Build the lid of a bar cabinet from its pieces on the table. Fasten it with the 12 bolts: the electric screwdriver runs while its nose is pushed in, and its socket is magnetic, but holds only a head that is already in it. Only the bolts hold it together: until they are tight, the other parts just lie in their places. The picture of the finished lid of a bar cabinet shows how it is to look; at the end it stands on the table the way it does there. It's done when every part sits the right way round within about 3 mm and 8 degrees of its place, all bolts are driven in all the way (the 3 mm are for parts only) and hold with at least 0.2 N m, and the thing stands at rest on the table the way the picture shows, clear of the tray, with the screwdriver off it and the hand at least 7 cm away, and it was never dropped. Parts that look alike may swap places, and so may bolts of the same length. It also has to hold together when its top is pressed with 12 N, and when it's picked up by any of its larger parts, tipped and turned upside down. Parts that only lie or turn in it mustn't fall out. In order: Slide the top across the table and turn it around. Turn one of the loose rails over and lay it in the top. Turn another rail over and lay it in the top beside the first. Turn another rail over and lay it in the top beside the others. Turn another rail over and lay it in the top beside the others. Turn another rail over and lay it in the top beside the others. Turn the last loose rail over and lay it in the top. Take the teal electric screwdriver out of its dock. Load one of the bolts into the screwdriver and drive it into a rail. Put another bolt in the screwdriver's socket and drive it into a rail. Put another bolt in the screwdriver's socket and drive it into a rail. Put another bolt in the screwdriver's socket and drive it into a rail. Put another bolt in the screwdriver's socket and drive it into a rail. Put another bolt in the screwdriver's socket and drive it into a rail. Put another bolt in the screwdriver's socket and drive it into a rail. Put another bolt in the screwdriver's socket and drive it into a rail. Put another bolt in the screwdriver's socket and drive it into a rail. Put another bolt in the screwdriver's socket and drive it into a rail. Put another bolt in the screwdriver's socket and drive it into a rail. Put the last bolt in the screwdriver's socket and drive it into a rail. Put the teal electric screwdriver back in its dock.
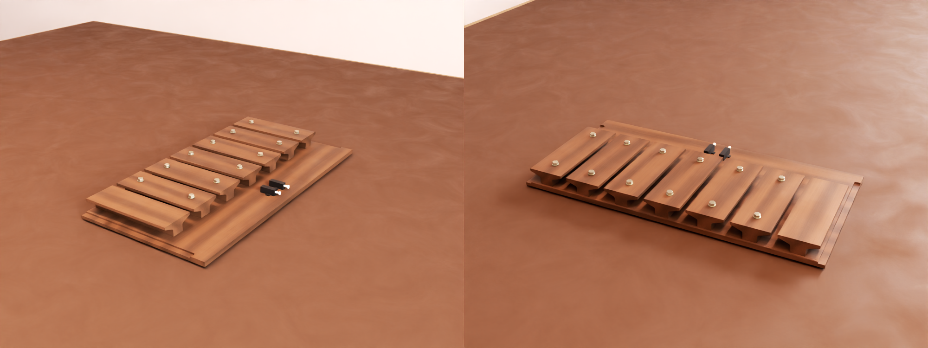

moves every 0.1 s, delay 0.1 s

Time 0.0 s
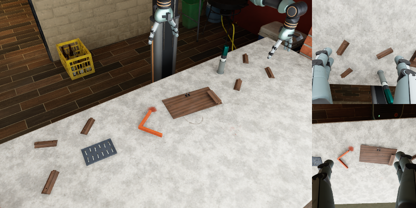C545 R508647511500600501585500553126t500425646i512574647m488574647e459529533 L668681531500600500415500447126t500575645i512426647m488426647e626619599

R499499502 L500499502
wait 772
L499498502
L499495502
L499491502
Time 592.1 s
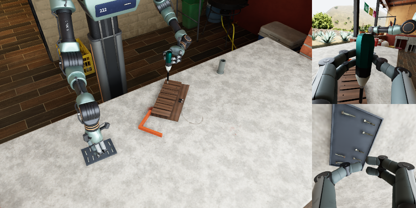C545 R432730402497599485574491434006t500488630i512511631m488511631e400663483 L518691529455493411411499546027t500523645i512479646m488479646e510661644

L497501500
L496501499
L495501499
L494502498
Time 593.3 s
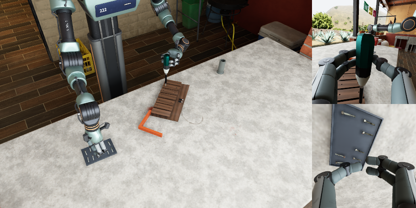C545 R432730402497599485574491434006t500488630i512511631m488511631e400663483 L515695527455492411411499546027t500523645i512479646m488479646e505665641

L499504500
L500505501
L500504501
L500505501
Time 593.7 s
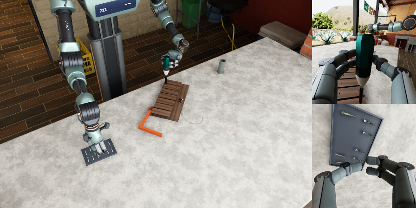C545 R432730402498599485574491434006t500488630i512511631m488511631e400663483 L515698527455492411411499546027t500523645i512479646m488479646e505665640

L499503501
L499498501
hold
hold
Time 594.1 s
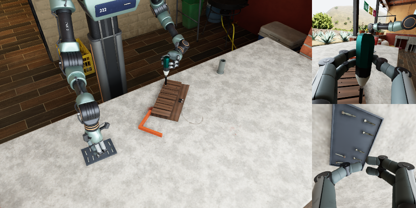C545 R432730402498599485574491434006t500488630i512511631m488511631e400663483 L515698527455493411411499546027t500523645i512479646m488479646e505666639

hold
hold
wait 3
L499501500
L499503500
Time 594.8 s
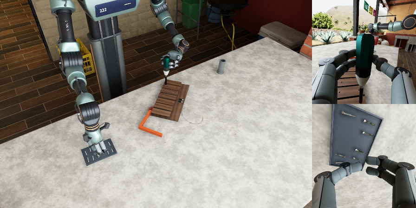C545 R432730402498599485574491434006t500488630i512511631m488511631e400663483 L515698527455493411411499546027t500523645i512479646m488479646e505666640

L500505501
L500505501
hold
L501503501
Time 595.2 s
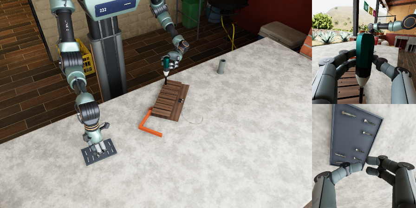C545 R432730402498599485574491434006t500488630i512511631m488511631e400663483 L515699527455492411411499546027t500523645i512479646m488479646e504667638

L501503501501500499500
L501503502
L500503502
L500504503
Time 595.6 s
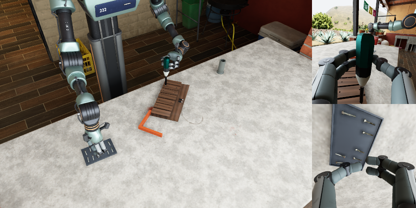C545 R432730402498599485574491434006t500488630i512511631m488511631e400663483 L515699527454492411411499546027t500523645i512479646m488479646e504667638

hold
L499503502
L499503502
L499504502
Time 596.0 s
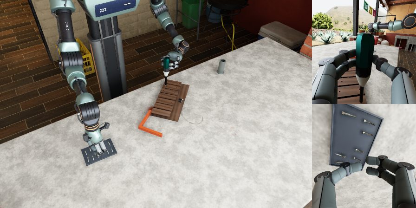C545 R432730402498599485574491434006t500488630i512511631m488511631e400663483 L515699527455492411411499546027t500523645i512479646m488479646e504667638

hold
L499503501
hold
L500504501
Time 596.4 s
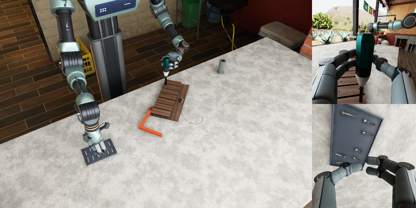C545 R432730402498599485574491434006t500488630i512511631m488511631e400663483 L515700527455492411411499546027t500523645i512479646m488479646e504667638

L501504501
hold
hold
L501504501
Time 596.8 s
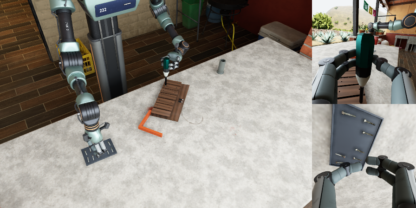C545 R432730402498599485574491434006t500488630i512511631m488511631e400663483 L515700527455492411411499546027t500523645i512479646m488479646e504667638

L501504502
Lm500520493
hold
L499504502
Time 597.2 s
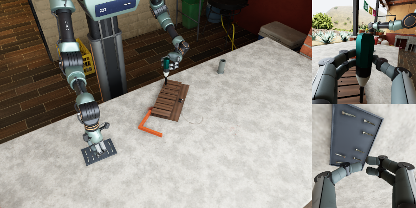C545 R432730402498599485574491434006t500488630i512511631m488511631e400663483 L515700527454492411411499546027t500523645i512479646m488479646e504667638

L499504502502500499500
hold
hold
L501504502502500499500
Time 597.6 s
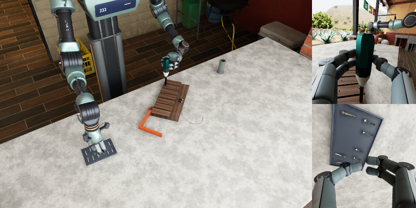C545 R432730402498599485574491434006t500488630i512511631m488511631e400663483 L515700527454493411411499546027t500523645i512479646m488479646e504667638

hold
L500504503
hold
L500504502502500499500
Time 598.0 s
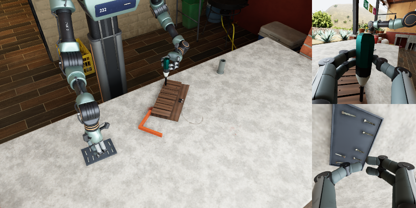C545 R432730402498599485574491434006t500488630i512511631m488511631e400663483 L515700527454494411411499546027t500523645i512479646m488479646e504667638

hold
L500504502502500499500
hold
L500505502502500499500
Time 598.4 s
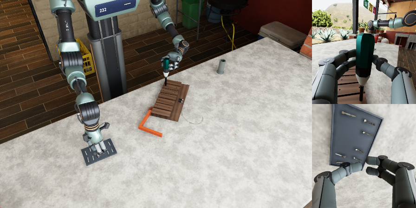C545 R432730402498599485574491434006t500488630i512511631m488511631e400663483 L515701527454496411411499546027t500523645i512479646m488479646e504666639

hold
L501504502
hold
hold
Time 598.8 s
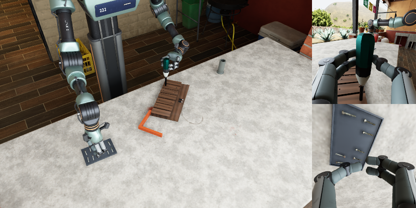C545 R432730402498599485574491434006t500488630i512511631m488511631e400663483 L515701527454496411411499546027t500523645i512479646m488479646e505666639

hold
hold
L500504502
hold
